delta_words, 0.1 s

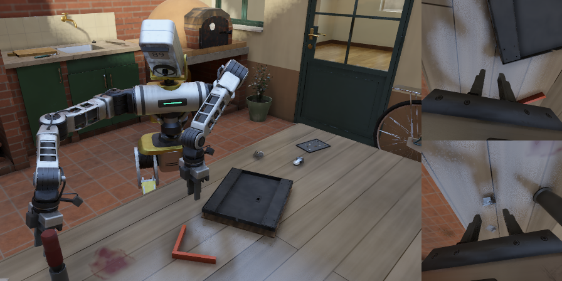R -470 683 725, -17 97 -19, 74 0 -67, 48. L -52 656 954, -1 100 0, 60 1 -80, 28. Base. Camera 748, 0 43 90, 100 -1 0

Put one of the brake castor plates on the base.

R down 5 B500500500
